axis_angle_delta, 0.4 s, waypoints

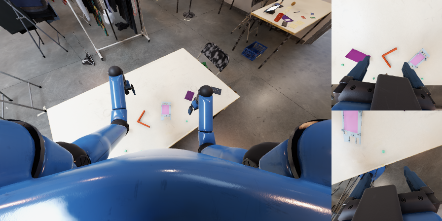R 459 -221 252, -1 0 -100, 39 -92 0, 94. L 570 288 286, 0 1 -100, 39 -92 -1, 94. Base. Head 0 63. Camera 93 0 976, 45 0 -89, 0 -100 0

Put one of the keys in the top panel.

right position: 0.0 0.0 0.0; rotation: 0.00 0.00 1.00 27.9
left position: 0.0 0.0 -0.1; rotation: 0.00 0.00 1.00 27.9
head: 0.1 0.0
